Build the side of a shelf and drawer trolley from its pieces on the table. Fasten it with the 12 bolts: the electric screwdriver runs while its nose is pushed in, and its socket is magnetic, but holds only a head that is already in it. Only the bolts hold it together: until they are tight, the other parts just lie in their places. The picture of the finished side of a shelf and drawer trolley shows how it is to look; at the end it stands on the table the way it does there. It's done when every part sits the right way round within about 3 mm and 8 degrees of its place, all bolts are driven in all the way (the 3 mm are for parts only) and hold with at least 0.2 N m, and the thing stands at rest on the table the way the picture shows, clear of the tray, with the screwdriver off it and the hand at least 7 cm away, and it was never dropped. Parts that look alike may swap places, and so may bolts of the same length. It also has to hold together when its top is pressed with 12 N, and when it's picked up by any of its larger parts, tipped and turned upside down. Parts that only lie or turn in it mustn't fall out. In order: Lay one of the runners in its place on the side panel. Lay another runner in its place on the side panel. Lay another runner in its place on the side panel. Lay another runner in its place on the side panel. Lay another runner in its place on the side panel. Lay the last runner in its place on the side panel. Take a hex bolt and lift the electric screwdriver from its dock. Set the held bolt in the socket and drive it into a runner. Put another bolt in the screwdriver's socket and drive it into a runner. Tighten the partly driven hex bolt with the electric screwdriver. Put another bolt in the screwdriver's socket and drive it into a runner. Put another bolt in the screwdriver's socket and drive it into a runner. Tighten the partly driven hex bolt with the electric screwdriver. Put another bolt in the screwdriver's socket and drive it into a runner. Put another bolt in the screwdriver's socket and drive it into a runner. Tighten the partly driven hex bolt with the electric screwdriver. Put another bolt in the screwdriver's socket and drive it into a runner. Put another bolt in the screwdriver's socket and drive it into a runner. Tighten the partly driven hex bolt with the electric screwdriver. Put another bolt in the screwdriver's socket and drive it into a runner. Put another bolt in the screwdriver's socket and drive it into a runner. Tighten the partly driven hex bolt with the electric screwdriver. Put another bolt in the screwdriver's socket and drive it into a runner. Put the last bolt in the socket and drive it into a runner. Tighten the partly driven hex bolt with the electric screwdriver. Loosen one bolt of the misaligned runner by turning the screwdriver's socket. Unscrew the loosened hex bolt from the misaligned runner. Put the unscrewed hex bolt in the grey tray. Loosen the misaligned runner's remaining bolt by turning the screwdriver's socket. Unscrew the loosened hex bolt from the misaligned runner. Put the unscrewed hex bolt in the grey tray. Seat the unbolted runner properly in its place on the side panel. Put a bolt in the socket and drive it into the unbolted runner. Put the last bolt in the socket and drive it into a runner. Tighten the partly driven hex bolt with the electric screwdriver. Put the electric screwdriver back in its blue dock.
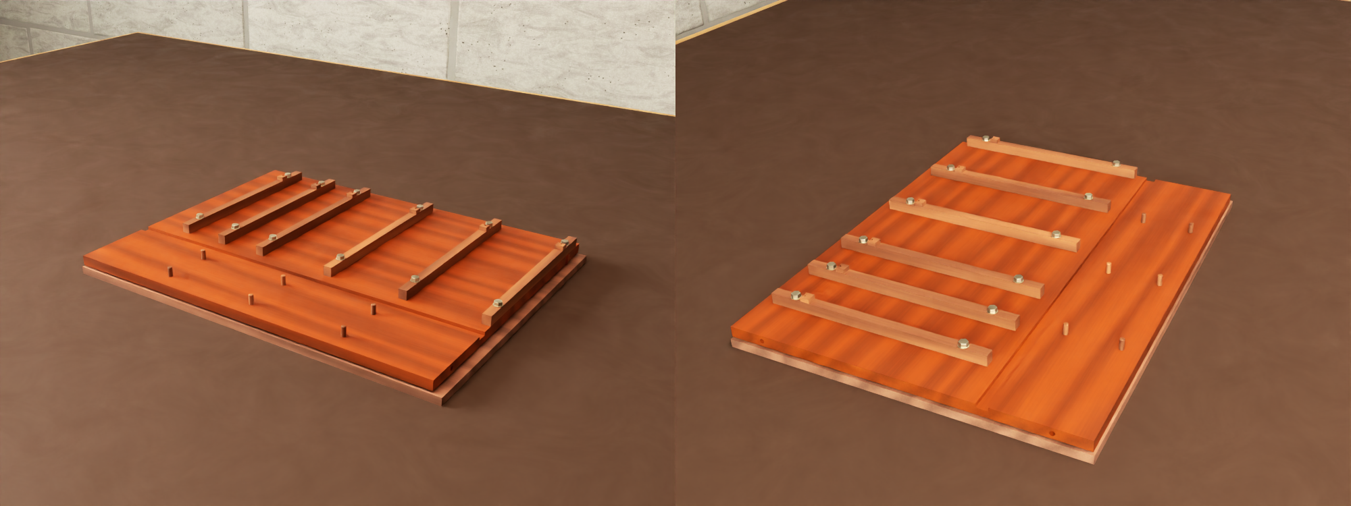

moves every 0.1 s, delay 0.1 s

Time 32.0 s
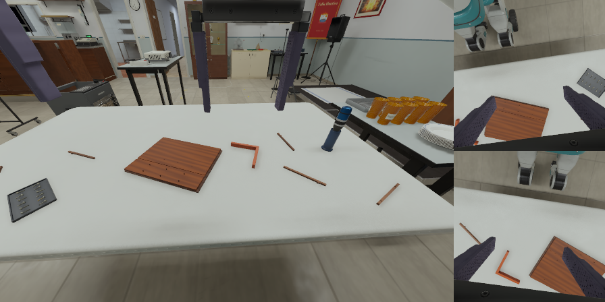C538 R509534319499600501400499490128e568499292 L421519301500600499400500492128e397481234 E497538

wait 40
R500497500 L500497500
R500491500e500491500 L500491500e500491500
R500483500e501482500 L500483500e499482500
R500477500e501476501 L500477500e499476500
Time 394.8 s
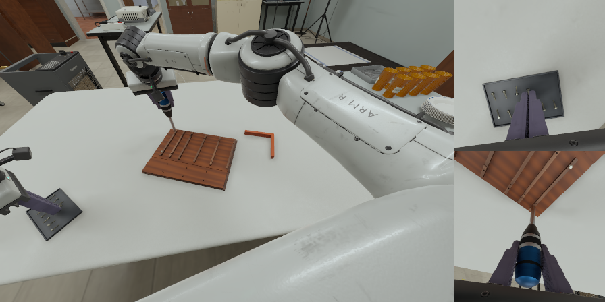C550 R439591378483586549406501467037e515528311 L367621285500600501584501446001e371553211 E480550

R499499500
R499499500
hold
hold
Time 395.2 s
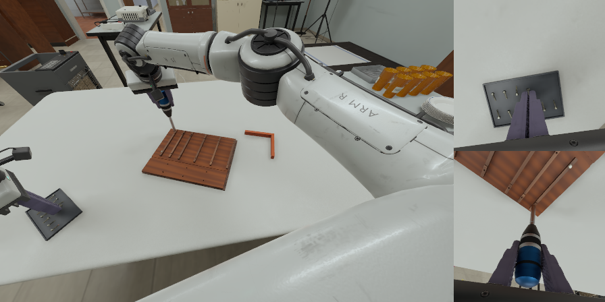C550 R439590378483586549406501467037e515528311 L367621285500600501584500446001e371553211 E480550

R500499500
hold
hold
hold
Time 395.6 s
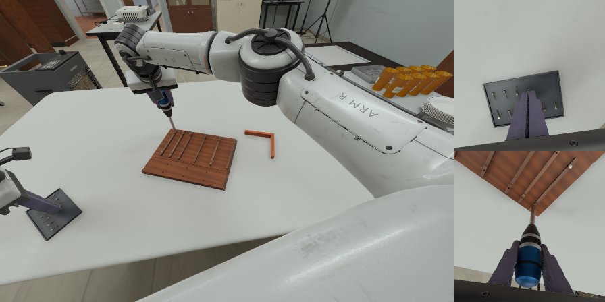C550 R439590378483586549406501467037e515528311 L367621285500600501584500446001e371553211 E480550

hold
hold
hold
hold
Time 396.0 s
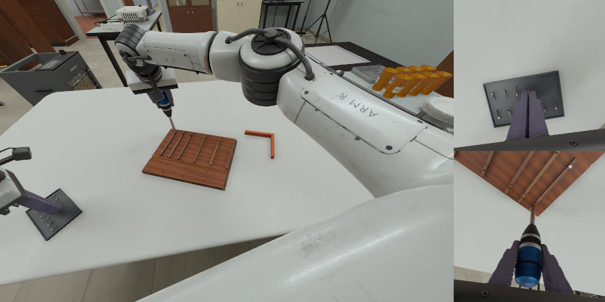C550 R439590378483586549406501467037e515528311 L367621285500600501584500446001e371553211 E480550

hold
hold
hold
hold
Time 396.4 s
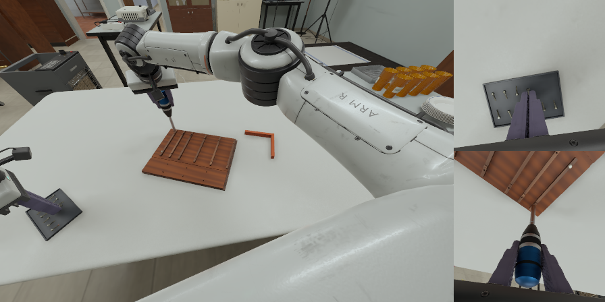C550 R439590378483586549406501467037e515528311 L367621285500600501584500446001e371553211 E480550

hold
hold
hold
hold
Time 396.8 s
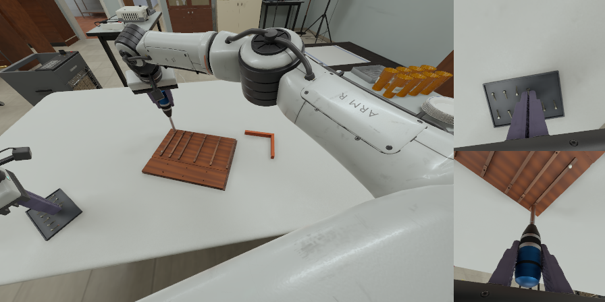C550 R439590378483586549406501467037e515528311 L367621285500600501584500446001e371553211 E480550

hold
hold
hold
R500500500 L500494500
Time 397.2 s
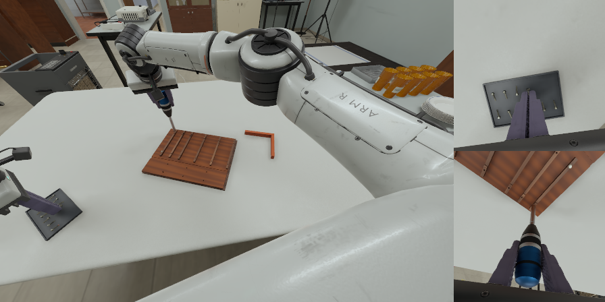C550 R439590378483586549406501467037e515528311 L367621285500600501584500446001e371553211 E480550

R500502499 L501486500
R501504499 L507478502501501497500
R501506500 L516474505504502494500
R500506500 L526480509507503491500
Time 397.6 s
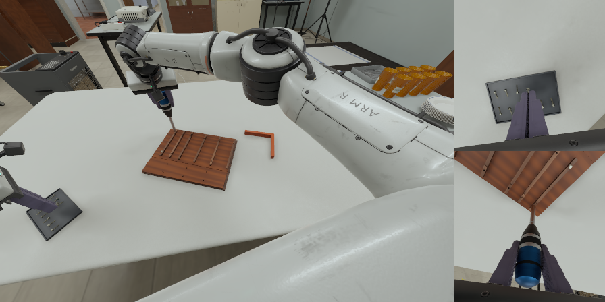C550 R439590378483585549406500467037e516528311 L369615286502600502584500445001e370552211 E480550

R500506500 L534490512509504488500
L538496513510504486500e499499491
L539497513510504485500
L538497514511504485500
